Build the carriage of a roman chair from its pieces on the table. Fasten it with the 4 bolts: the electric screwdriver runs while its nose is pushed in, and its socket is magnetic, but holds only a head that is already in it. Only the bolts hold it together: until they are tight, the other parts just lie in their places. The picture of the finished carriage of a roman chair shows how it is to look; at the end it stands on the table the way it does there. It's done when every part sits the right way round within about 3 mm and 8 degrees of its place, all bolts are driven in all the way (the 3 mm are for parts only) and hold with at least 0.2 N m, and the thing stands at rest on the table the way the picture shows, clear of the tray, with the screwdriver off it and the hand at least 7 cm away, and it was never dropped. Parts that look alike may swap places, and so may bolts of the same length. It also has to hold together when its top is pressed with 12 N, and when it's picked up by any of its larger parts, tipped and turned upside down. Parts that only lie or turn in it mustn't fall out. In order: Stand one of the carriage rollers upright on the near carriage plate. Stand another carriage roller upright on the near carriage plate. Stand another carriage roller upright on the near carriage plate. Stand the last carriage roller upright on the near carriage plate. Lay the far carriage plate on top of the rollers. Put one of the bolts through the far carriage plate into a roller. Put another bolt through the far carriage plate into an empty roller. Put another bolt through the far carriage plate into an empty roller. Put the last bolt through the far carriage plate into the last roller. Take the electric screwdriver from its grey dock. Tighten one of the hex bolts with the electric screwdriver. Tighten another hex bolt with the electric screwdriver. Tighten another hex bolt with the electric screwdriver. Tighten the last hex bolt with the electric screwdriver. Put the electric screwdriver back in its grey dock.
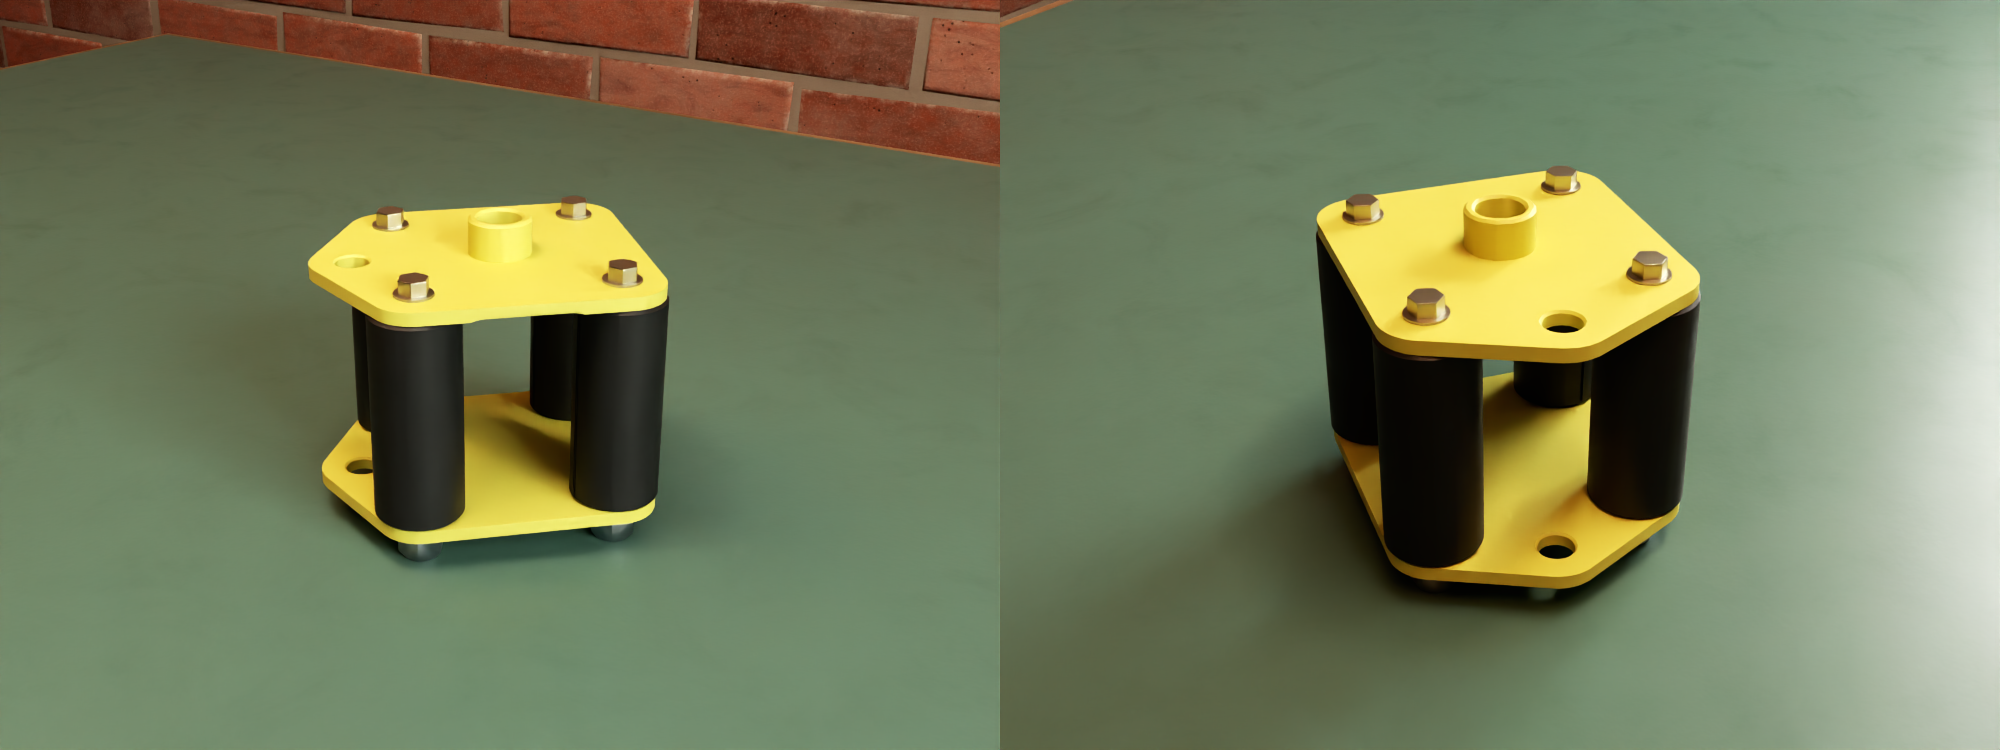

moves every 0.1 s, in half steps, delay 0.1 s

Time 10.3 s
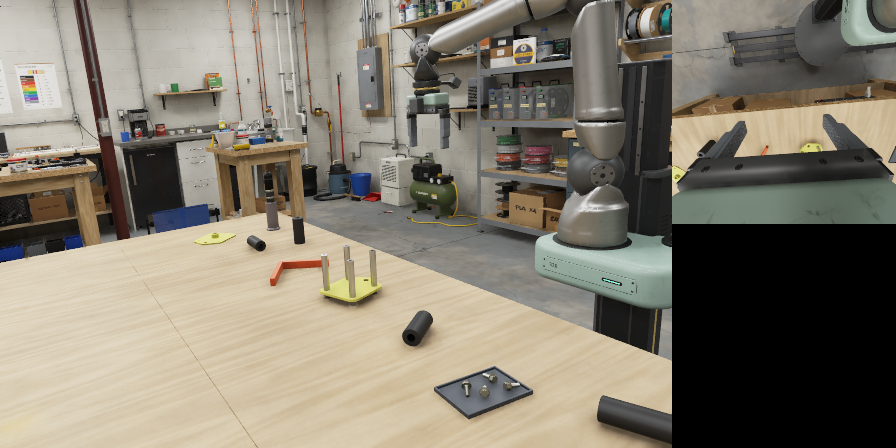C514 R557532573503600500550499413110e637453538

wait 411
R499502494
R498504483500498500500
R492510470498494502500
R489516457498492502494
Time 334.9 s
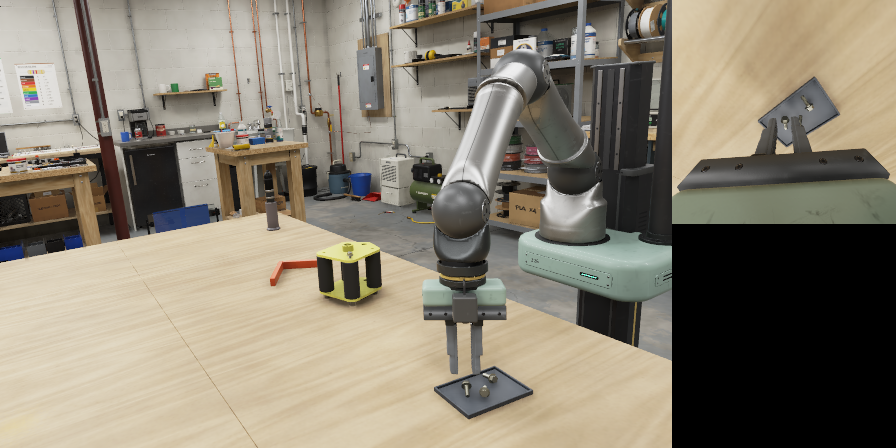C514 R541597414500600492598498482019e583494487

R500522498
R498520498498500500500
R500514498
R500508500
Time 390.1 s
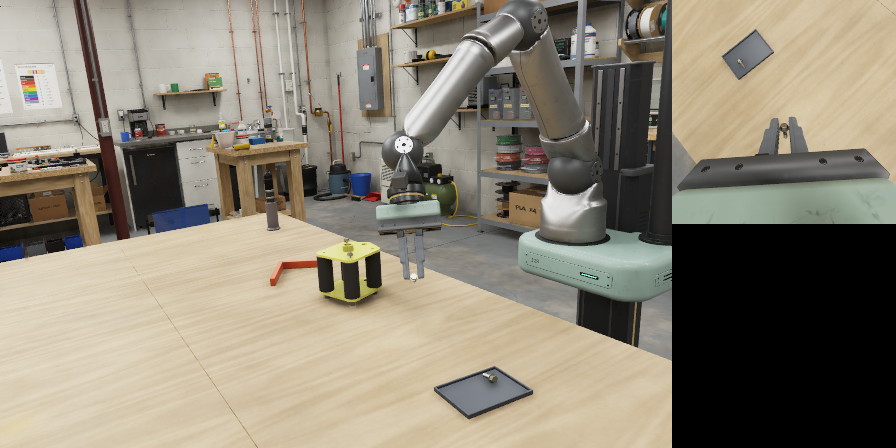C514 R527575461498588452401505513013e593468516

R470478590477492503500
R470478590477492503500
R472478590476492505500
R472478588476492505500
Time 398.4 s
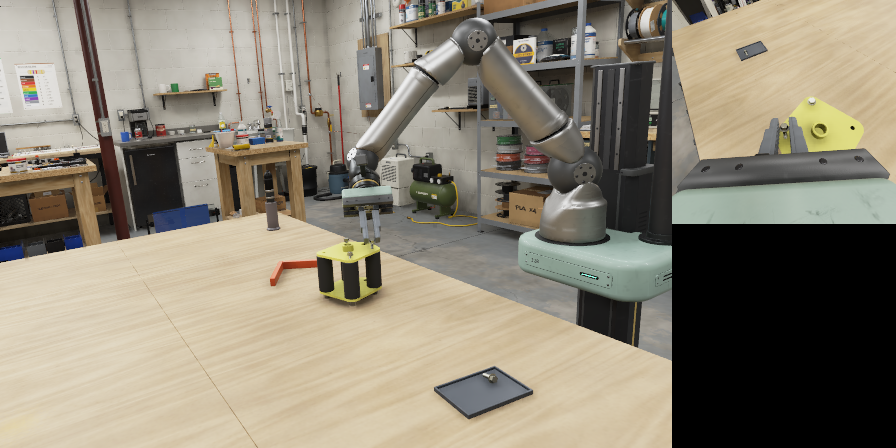C514 R513572507500561421400501500013e578473547

R501502496498500500500
R501502496496500501500
R500500498488500499500
R500498502480500500500
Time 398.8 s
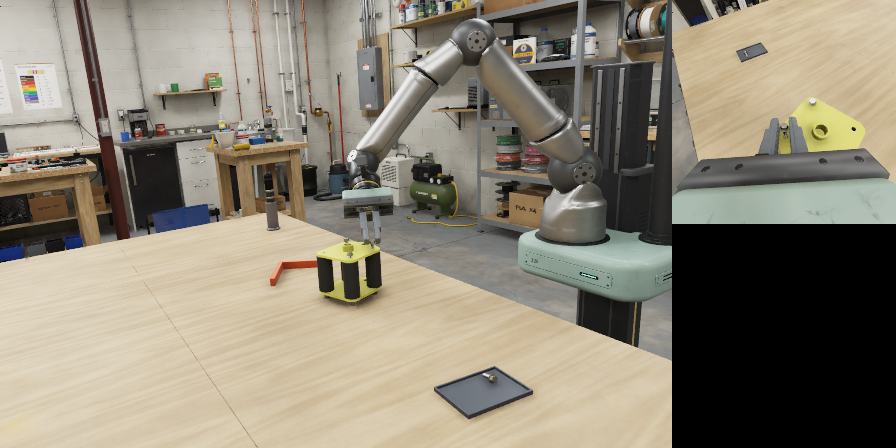C514 R513572507500559419400501500013e578473547

R500498502474500498500
R499498504471500500500
R499498506469500501500
R500500508467500499500
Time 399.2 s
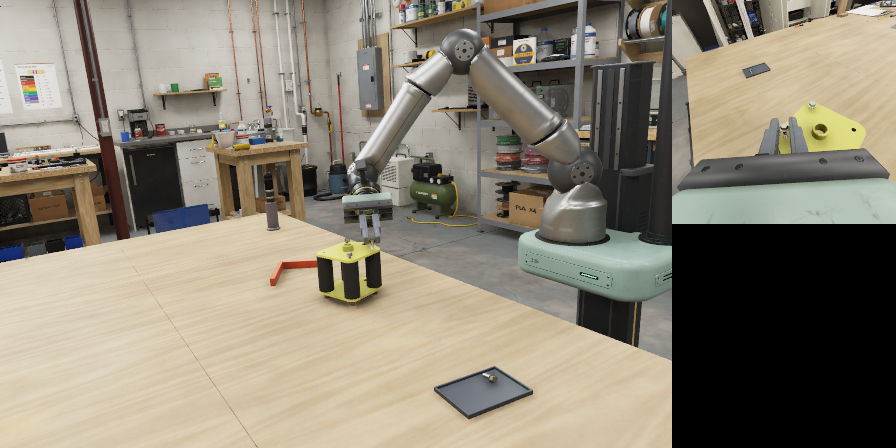C514 R513571508500539408400501500013e571479554

R500502508469500499500
R498502508473500500500
R499500506484500500500
R500500502
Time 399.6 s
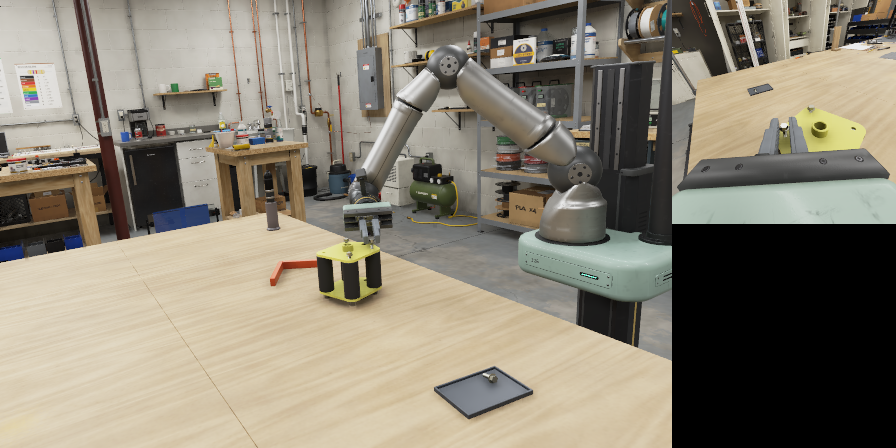C514 R513572509501521402400502500013e567485559

hold
hold
hold
hold
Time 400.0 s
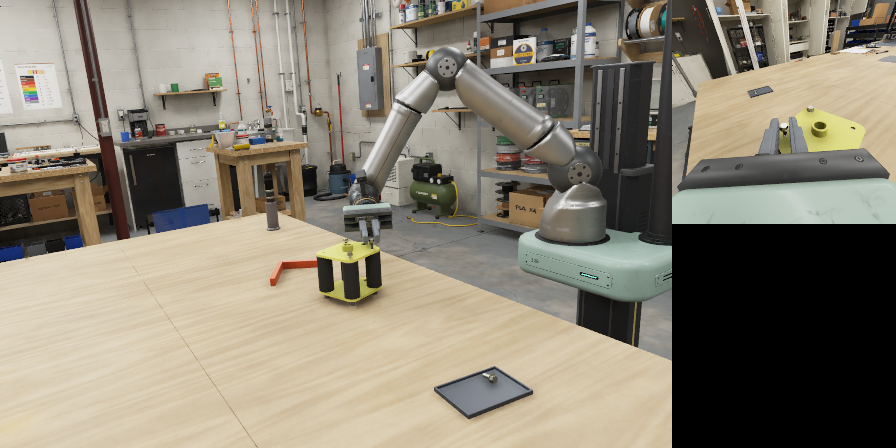C514 R513572509500520402400501500013e566486560

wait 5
R500500500498500500500
hold
hold
hold
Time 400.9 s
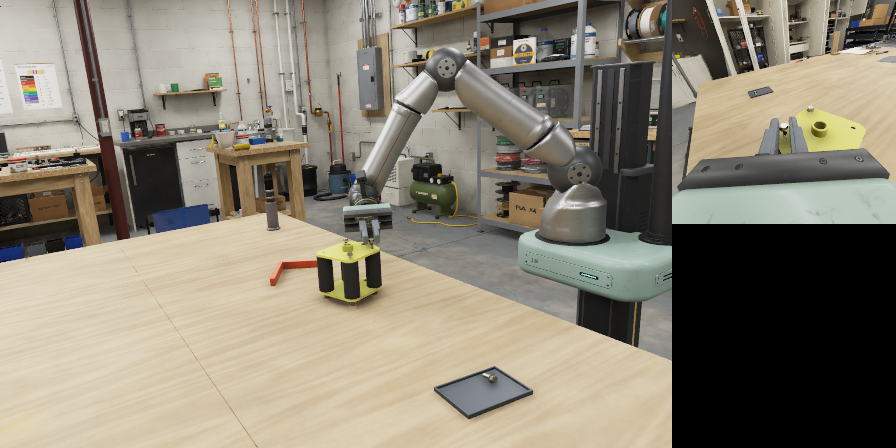C514 R512572509500520402400501500013e566486561

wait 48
R500504500
R500508500
R500508500
R500508500
R500508502
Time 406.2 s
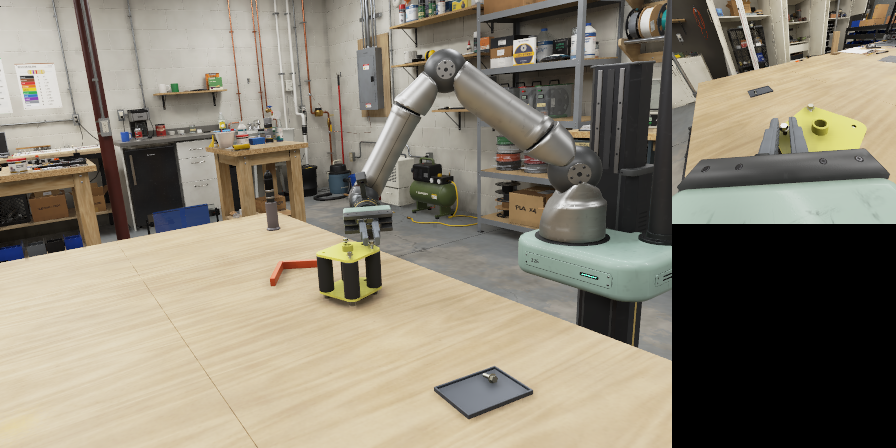C514 R513573509500519402400501500013e565487561

R500506502500500502500
R500504500
hold
R500504500
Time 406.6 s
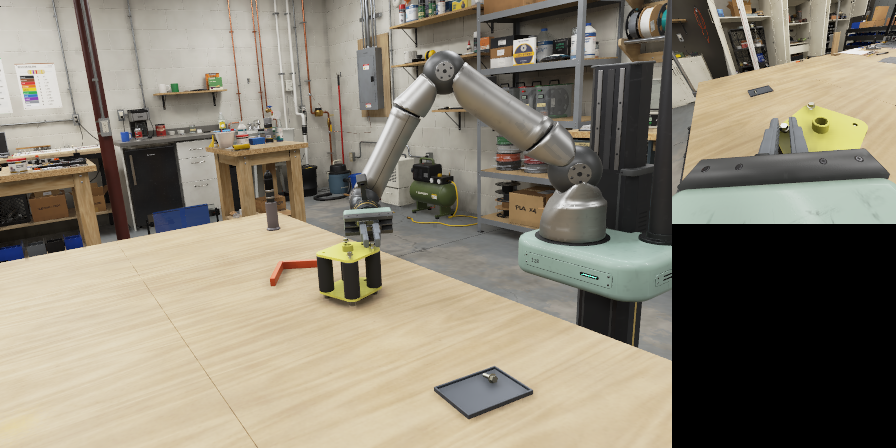C514 R513574509500519402400501500013e565488561

R502504500
R500504502
hold
R498504502
R496504499
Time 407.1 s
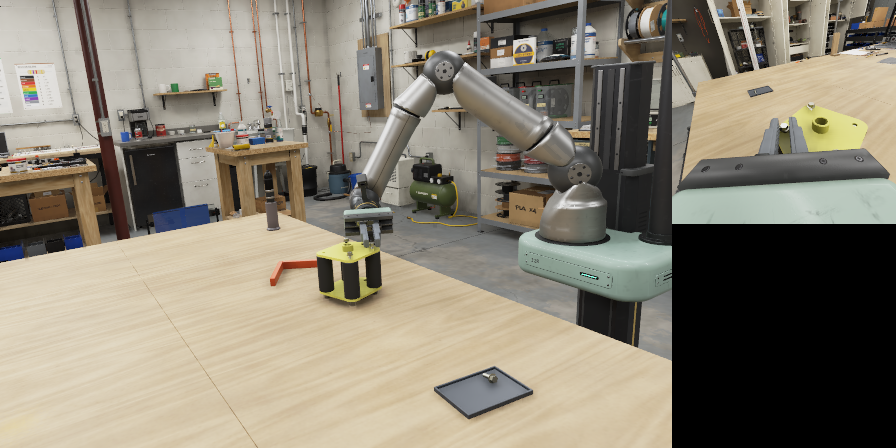C514 R513574509500518402400501500013e565488561

R498504500
hold
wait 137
R498504500500502500514
R498504500500502500507
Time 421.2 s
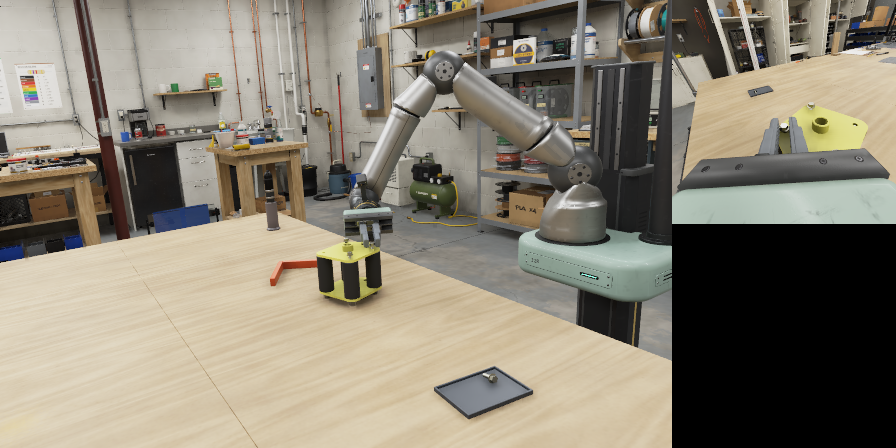C514 R513574509500519402400501500013e564488561

hold
R500498500502500500500
R500498500
R502494502
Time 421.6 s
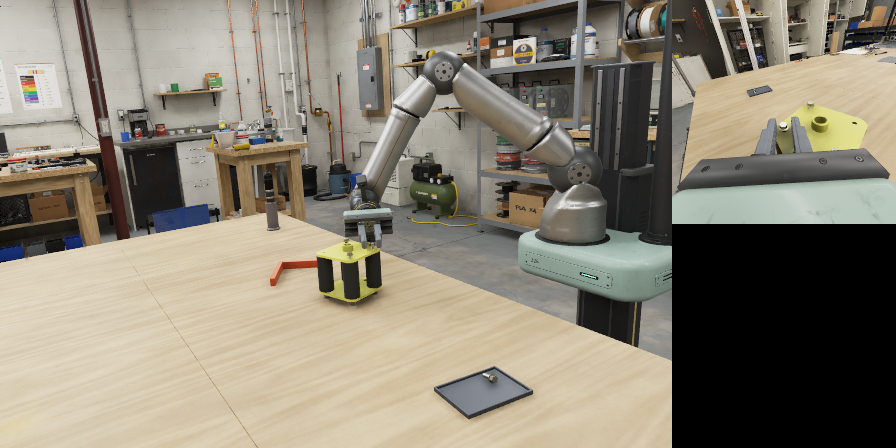C514 R512574509500519402400501500020e564488561

R502488502
R505480497504500501500
R509476486510498502500
R513476470515498505500
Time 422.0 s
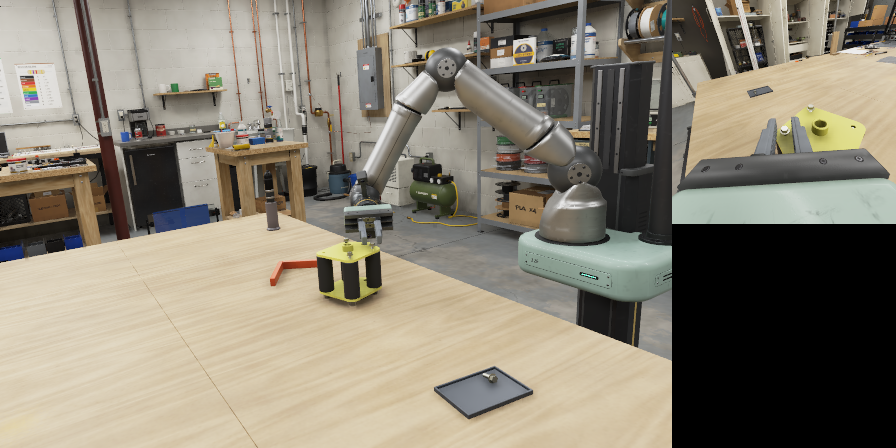C514 R513571509500520402400501500020e567485560

R516480456519498506500
R523488442525498508500
R528498428529496508500
R530508419533496507500
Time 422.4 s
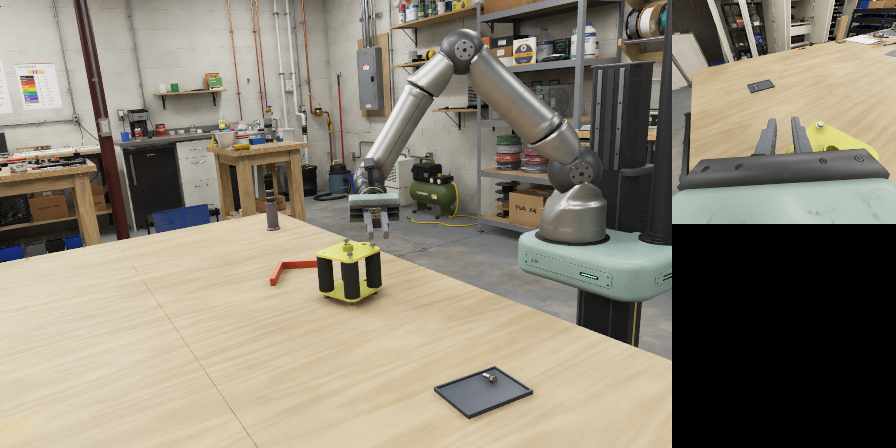C514 R518567498500537407400495498020e577474549

R533518413535496508500
R534524411535494510500
R534526411535494510500
R534526409535494508500
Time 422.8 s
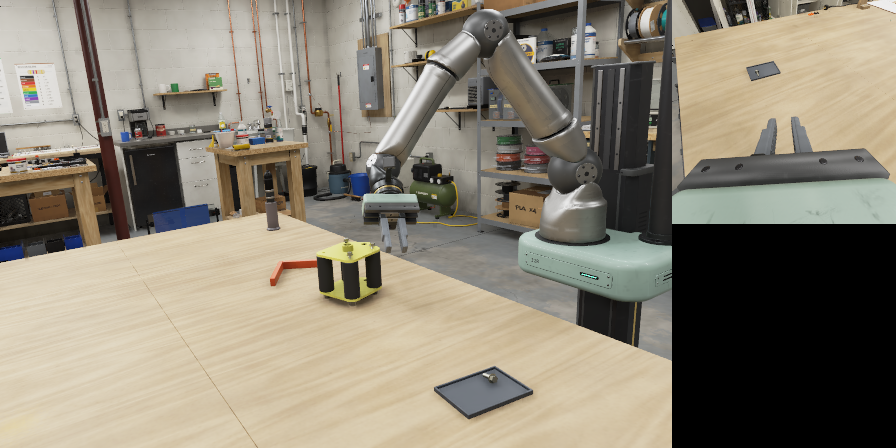C514 R524571481501557418401491493020e584469540

R536526412535492508500
R535526414535492508500
R537526416535492508500
R535526416535492508500
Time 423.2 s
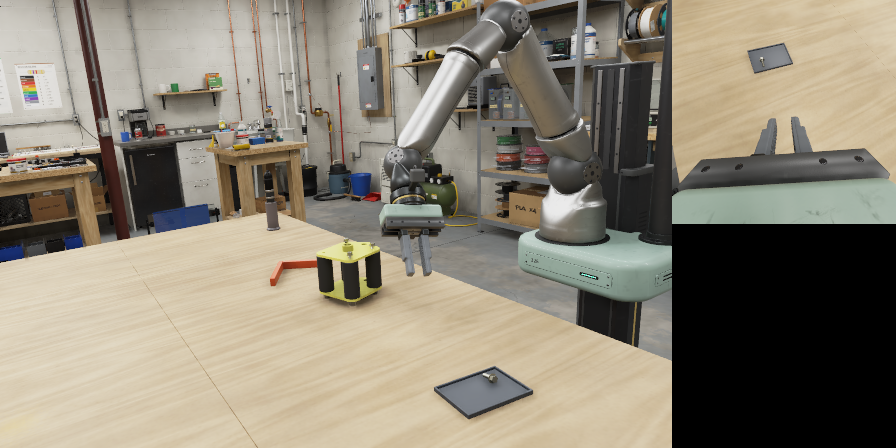C514 R532577461501577437402488484020e590467526

R533528415536492506500
R533528413534492505500
R533530413534492503500
R533530413534492503500
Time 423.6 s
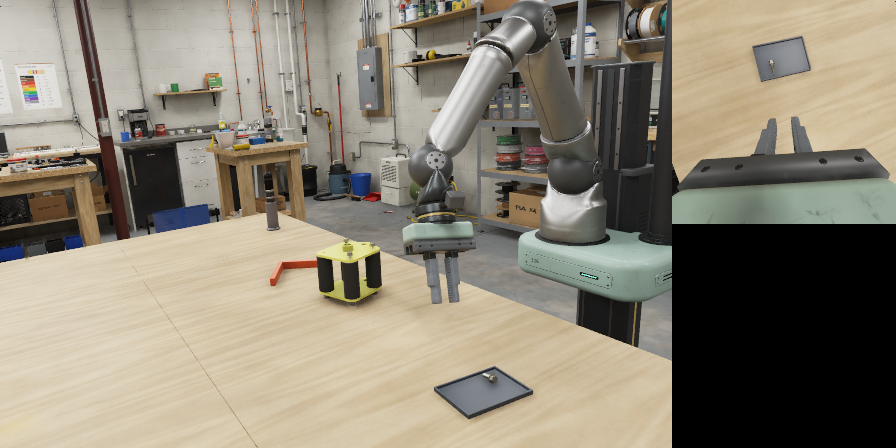C514 R540584439501593462404490473020e597473501

R533530415534492503500
R531528425530492503500
R526526436526492504500
R519524449522494503500
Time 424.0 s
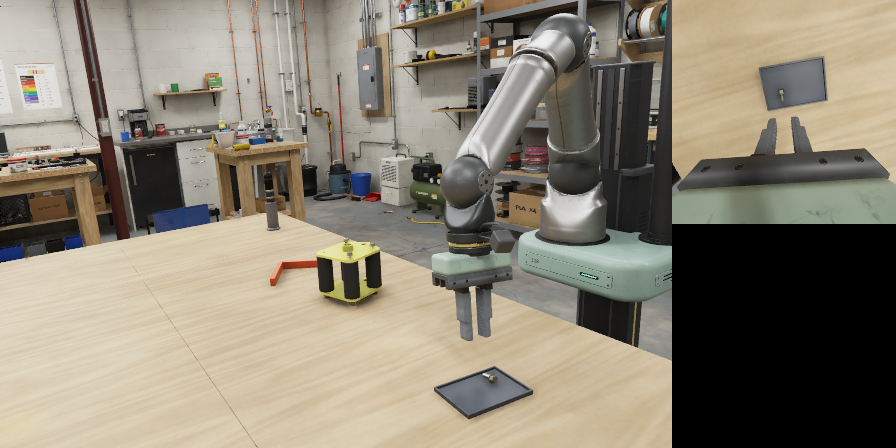C514 R547590423501599484406495466020e601483485

R514520462516496501500
R507514477510498500500
R505508487504498499500
hold
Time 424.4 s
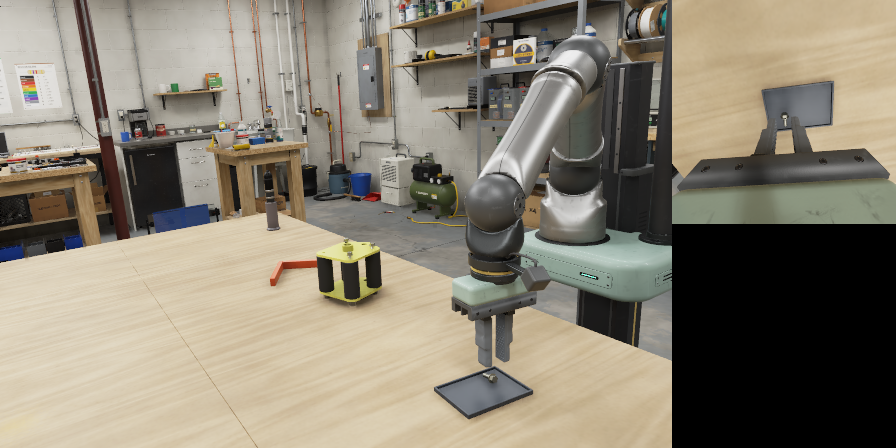C514 R550594414500600497407499462020e604492475

R500502500
hold
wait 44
R500502500
R500508498
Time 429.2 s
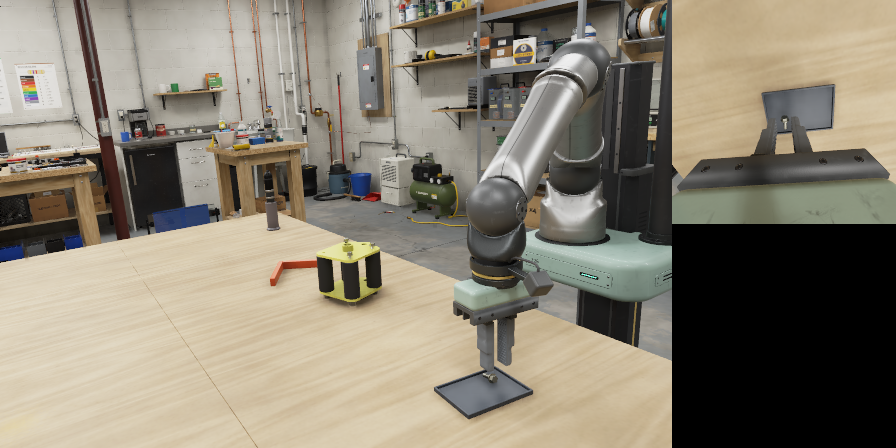C514 R550595414500600497408499462020e604493474

R500514498
R498520500500500502500
R498524502
R500522500
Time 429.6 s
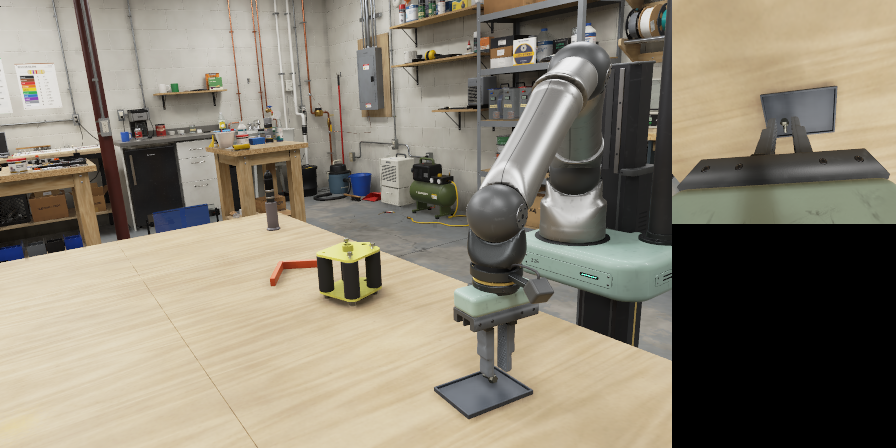C514 R550598414500600497408499462020e603494474

R500516498498502500500
R500508498
R500504500500500500500
hold
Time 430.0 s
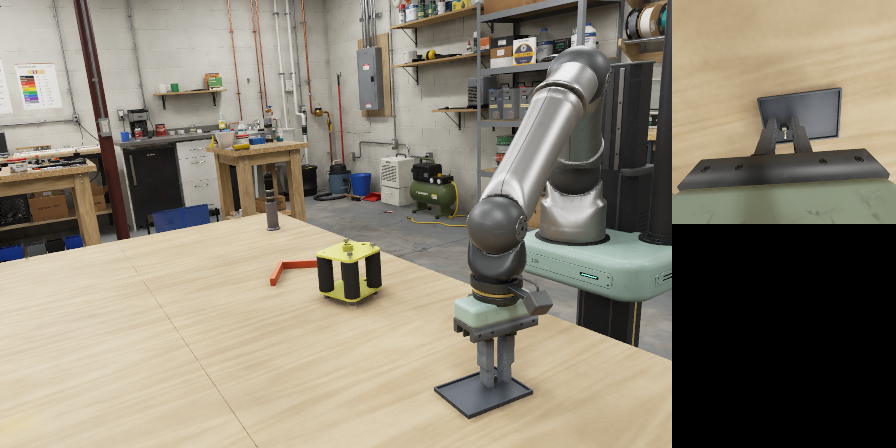C514 R550601413500600496407498463020e603496473

R500500500500500500480
hold
hold
hold
